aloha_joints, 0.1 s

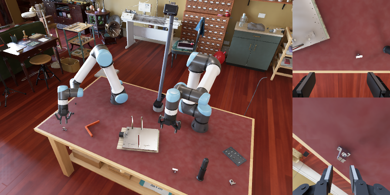R joints -44 15 124 151 66 -92, 588 -614 84, 42 15 -90, -72 65 -22, 30. L joints 4 -6 101 95 90 4, 498 260 314, 2 0 -100, 0 100 0, 85. Camera 1371 488 1252, -72 -33 -61, -42 91 2
[0.063, -0.102, 1.754, 1.652, 1.571, 0.064, 1.00, -0.770, 0.265, 2.156, 2.629, 1.159, -1.606, 0.35]

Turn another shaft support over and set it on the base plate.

[0.063, -0.102, 1.755, 1.653, 1.570, 0.063, 1.00, -0.702, 0.276, 2.058, 2.477, 1.295, -1.841, 0.35]
